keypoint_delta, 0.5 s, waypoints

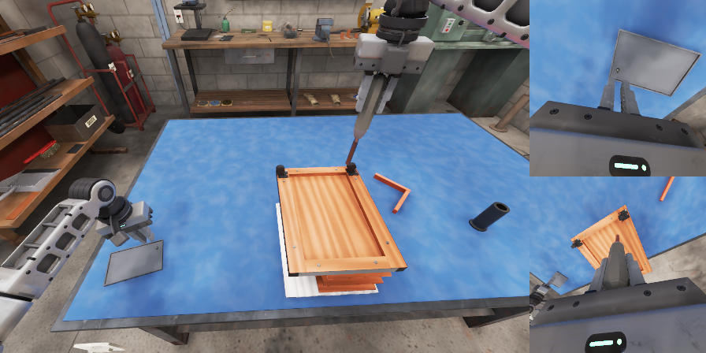R 219 205 414, -1 100 0, 98 0 -21, 29. L -336 545 300, 13 99 5, -94 14 -32, 12. Base. Head 0 45. Camera 1365, 0 71 71, 100 0 0

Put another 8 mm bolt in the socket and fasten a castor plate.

R559510529528500495471500507 L500500500 B500500500 E500500
